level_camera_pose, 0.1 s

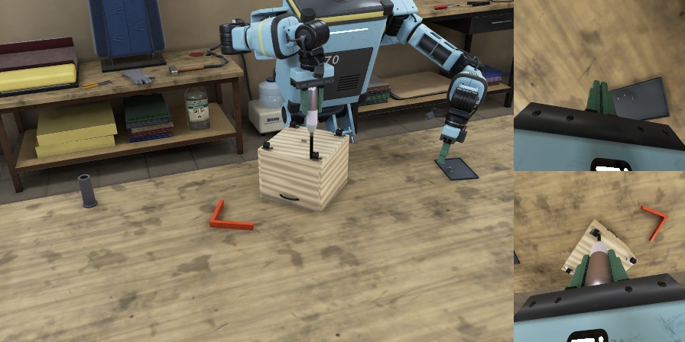R 131 530 1349, 0 100 0, -94 0 -34, 32. L 578 795 1512, -26 96 -11, 47 22 85, 2. Base. Camera 1622, -2 47 88, 100 5 0
R533633587500600500406500466032 L645699628474596489547522585002 B500500500

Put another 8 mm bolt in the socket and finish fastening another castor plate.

R533632587500600500406500466000 L639695628464592484506519598000
